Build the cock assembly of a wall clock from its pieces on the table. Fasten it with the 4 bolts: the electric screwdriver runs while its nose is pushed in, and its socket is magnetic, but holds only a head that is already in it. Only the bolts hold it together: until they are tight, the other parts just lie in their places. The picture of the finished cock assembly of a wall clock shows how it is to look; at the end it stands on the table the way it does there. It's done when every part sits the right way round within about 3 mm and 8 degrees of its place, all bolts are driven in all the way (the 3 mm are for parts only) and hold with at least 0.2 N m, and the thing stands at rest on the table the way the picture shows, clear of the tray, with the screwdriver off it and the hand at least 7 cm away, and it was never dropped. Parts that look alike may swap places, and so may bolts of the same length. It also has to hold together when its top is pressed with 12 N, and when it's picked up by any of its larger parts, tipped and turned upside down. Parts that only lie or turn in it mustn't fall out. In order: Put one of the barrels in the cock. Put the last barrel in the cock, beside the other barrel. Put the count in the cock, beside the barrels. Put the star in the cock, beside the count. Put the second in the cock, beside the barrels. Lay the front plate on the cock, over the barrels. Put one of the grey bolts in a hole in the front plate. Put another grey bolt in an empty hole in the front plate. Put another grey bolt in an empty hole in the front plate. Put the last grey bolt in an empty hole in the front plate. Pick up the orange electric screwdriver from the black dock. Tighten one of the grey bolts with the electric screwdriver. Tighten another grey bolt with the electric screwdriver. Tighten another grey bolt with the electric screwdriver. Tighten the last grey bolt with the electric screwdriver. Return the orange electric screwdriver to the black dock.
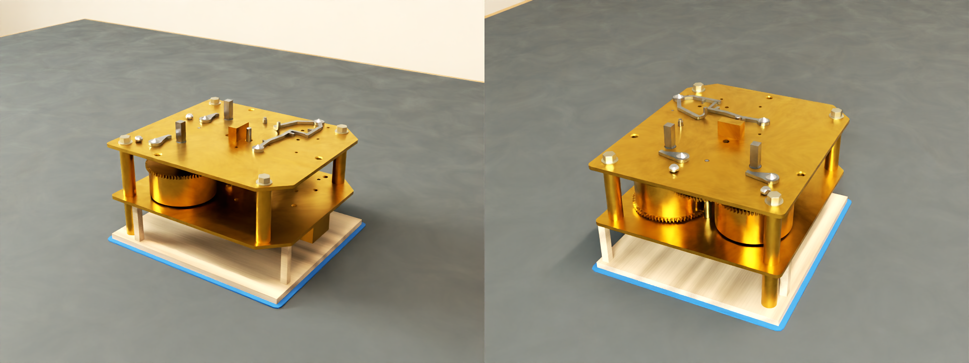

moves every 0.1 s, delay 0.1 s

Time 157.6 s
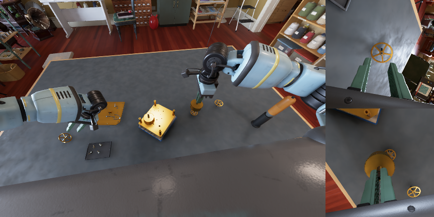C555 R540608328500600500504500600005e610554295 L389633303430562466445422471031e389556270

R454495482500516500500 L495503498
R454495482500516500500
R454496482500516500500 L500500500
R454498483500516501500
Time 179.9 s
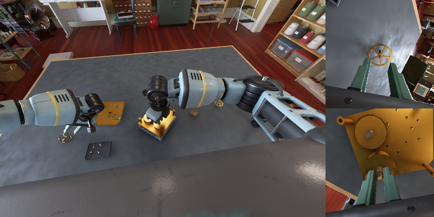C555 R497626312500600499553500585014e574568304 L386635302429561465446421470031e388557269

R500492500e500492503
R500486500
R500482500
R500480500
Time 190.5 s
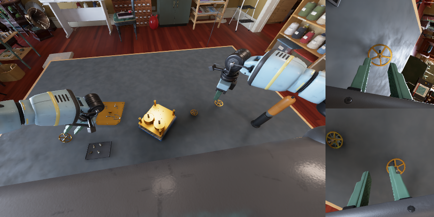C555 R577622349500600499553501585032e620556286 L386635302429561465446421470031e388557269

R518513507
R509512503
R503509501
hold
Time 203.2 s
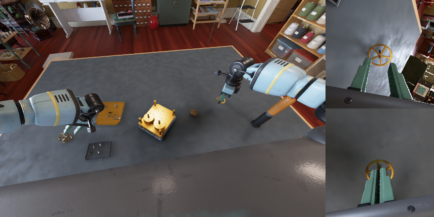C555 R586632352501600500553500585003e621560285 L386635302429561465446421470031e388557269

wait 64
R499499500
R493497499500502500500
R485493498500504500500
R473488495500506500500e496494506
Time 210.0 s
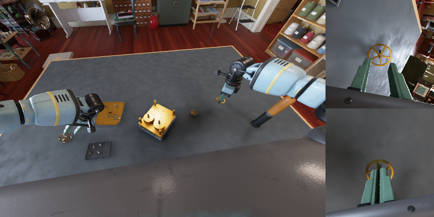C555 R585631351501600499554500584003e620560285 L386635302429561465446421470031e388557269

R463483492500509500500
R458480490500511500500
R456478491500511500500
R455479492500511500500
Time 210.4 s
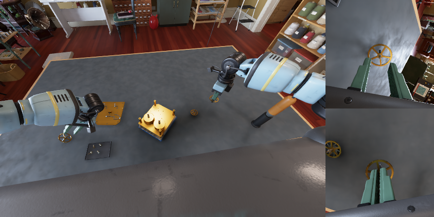C555 R570624348501600500564500576003e618557288 L386635301429561465446421470031e388557269

R453481492500511500500
R453485491500511500500
R452488490500512500500
R452492489500512500500
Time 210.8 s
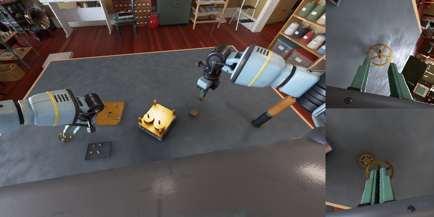C555 R550616344501600500576499565003e609557295 L386635301429561465446421470031e388557269

R452494488500512501500
R452493488500512501500
R452492489500512500500e466497514
R452493490500512500500
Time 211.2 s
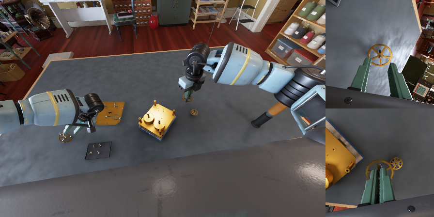C555 R530613339500600500587500550003e597558301 L386635301429561465446421470031e388557269

R451494491500512500500
R450495491500512500500
R449495491501512500500
R450497489501512500500
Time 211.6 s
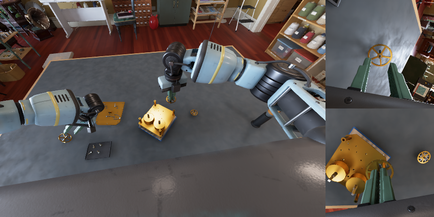C555 R508610335501600499594500533003e579557306 L386635301429561465446421471031e388557269

R454501489501511501500
R464507491500509501500
R474515494500506500500
R486522498500503500500
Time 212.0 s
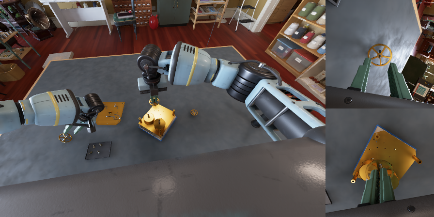C555 R489611331500600500598500517003e563559307 L386635302429561465446421470031e388557269

R495526500
R500528500
R501525499
R500519498
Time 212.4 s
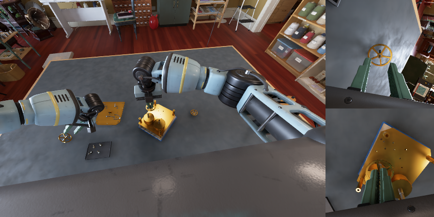C555 R485621330501600500599499515003e558564306 L386635302429561465446421470031e388557269

R499512497
R499506498
R500503498
R500501499
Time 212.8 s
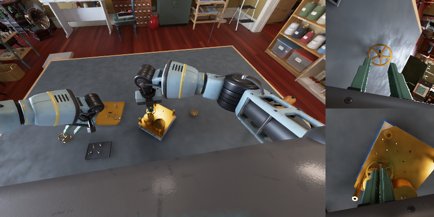C555 R485627329500600500599500515003e558567305 L386635302429561465446421470031e388557269

R500500499500501500500
hold
hold
hold
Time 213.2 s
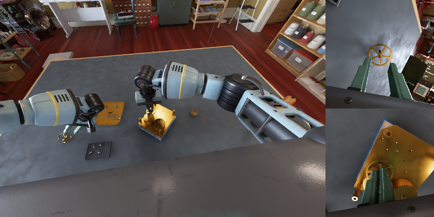C555 R485628329500600500599500514003e558567305 L386635301429561465446421470031e388557269

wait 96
R500501500
hold
hold
hold
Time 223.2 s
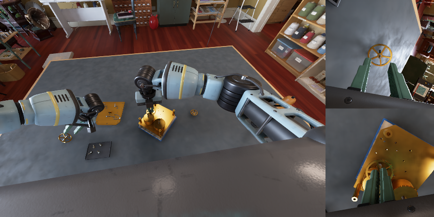C555 R485628329500600500599500514003e558567305 L386635301429561465446421470031e388557269

hold
hold
hold
hold
hold
hold
R499500499
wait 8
R500502500500499500500
R500504501
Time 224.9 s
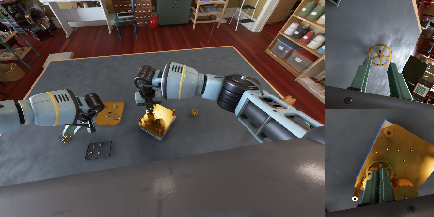C555 R485628329500600500599500514003e558567305 L386635301429561465446421470031e388557269

hold
R499502500
hold
hold
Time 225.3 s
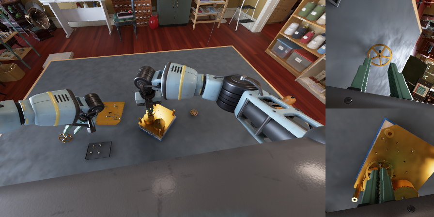C555 R485628329501600500599499515003e558567305 L386635302429561465446421470031e388557269

hold
R500501500
hold
hold
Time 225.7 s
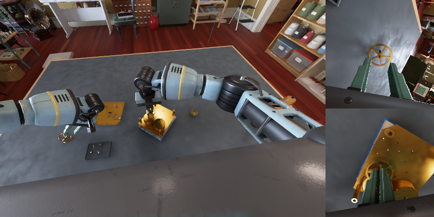C555 R485629329501600500599499515003e558567305 L386635301429561465446421470031e388557269

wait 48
R500501500500500500515
R500501500500500500510
hold
hold
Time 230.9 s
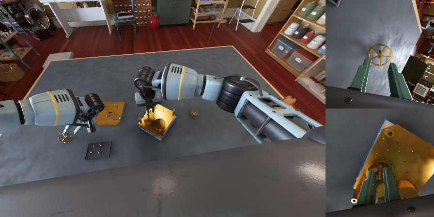C555 R485629329501600500599499515013e558568305 L386635302429561465446421470031e388557269

R500498500
R500496500
R500492500
R500487500
R500482500
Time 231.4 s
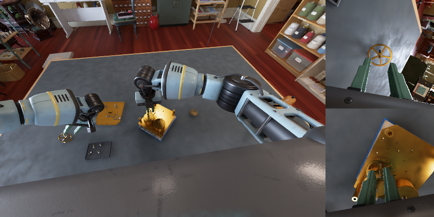C555 R485627329501600500599499515013e558567305 L386635302429561465446421470031e388557269

R500481500
R501483501
R500487500
R500492500
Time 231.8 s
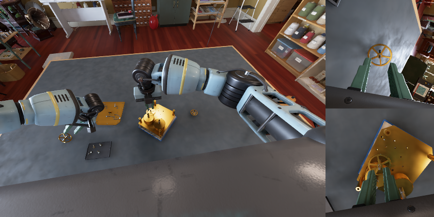C555 R485620329501600500599499515013e559563306 L386635302429561465446421470031e388557269

R500497500
hold
R500500500
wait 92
R502500500500500500505
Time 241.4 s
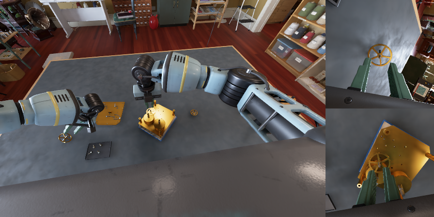C555 R485618329501600500599499515013e559562306 L386635301429561465446421470031e388557269

R507500501
R515499502
R525499504
R534500505500500500507
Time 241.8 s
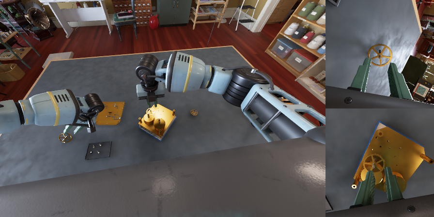C555 R490617329501600500599499515018e562562306 L386635302429561465446421470031e388557269

R543501506
R547502507500500500504
R548503507
R546504506499500500500
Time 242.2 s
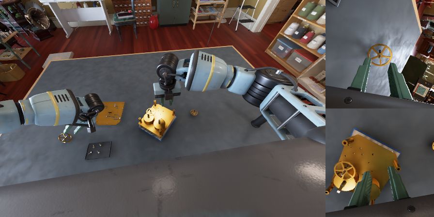C555 R508618332500600500599500515029e578562305 L386635301429561465446421470031e388557269

R547505506
R547505506
R547505505
R545505505500500500505
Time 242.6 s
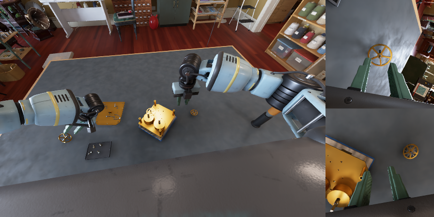C555 R528620335500600500599500515029e595562301 L386635301429561465446421470031e388557269

R541508505
R533511505500500500497e522497488
R523514504
R513514503
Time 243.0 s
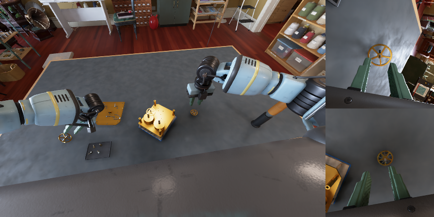C555 R544624337500600500599500515032e607561295 L386635302429561465446421470031e388557269

R505511501
R502507500
hold
hold
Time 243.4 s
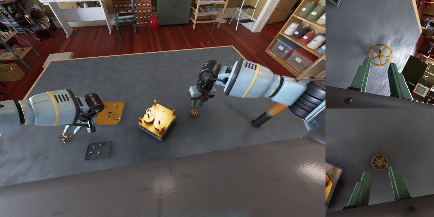C555 R547628337500600500599500515032e609563293 L386635301429561465446421470031e388557269

hold
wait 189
R500500500500500500495
R500503499
R500507499500500500485
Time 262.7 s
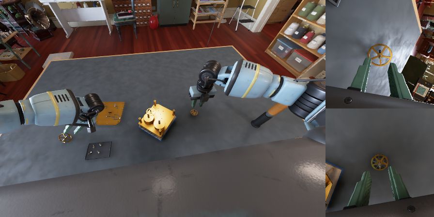C555 R547628337500600500599500515027e609563293 L386635302429561465446421470031e388557269

R499513498
R499518498
R499519498
R500516499
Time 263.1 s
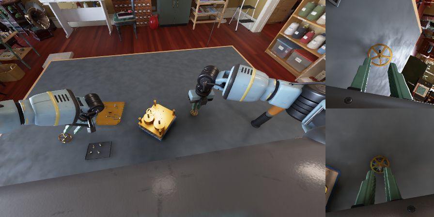C555 R547634337500600500599500515016e609565293 L386635302429561465446421470031e388557269

R500511499
R500507499500500500503
R500503500500500501503
R500501501500500500496
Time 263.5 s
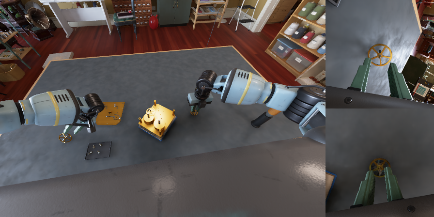C555 R546638336500600500599500515019e608567292 L386635302429561465446421470031e388557269

R501500501500500500500
R500500500
hold
R500500500500500500485
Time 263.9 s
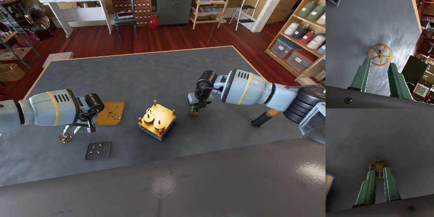C555 R547639336500600500599500515014e608567292 L386635302429561465446421470031e388557269

R500500500
hold
R500498500
R500495500
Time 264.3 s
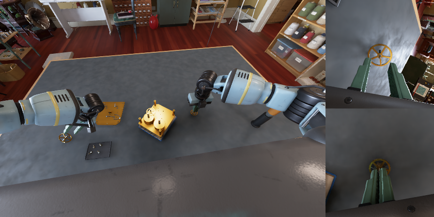C555 R547639336500600500599500515002e608567292 L386635302429561465446421470031e388557269

R500489500
R499484500
R500484500
R500489500
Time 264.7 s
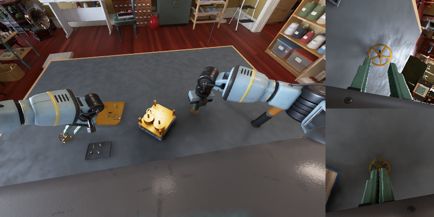C555 R546633336500600500599501515002e609566292 L386635302429561465446421470031e388557269

R500494500
hold
hold
hold
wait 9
